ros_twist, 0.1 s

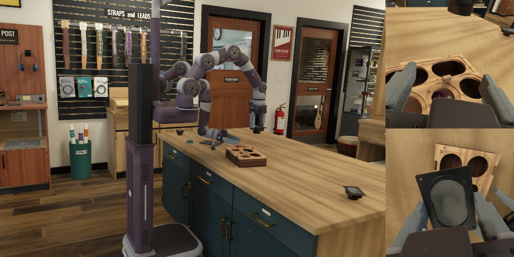R 503 -222 234, -1 0 -100, -99 -13 1, 68. L 424 -146 126, 72 -66 -21, -68 -73 0, 94. Base. Camera -633 -1663 554, 44 88 -19, 90 -44 3

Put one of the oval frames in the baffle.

right_twist: {linear: {x: 0.018, y: 0.113, z: -0.113}, angular: {x: 0.03, y: -0.01, z: -0.39}}
right_gripper: {position: 0.062}
left_twist: {linear: {x: 0.024, y: 0.123, z: -0.012}, angular: {x: 0.52, y: 0.60, z: 0.23}}
left_gripper: {position: 0.094}
cmd_vel: {linear: {x: 0.000, y: 0.000}, angular: {z: 0.00}}
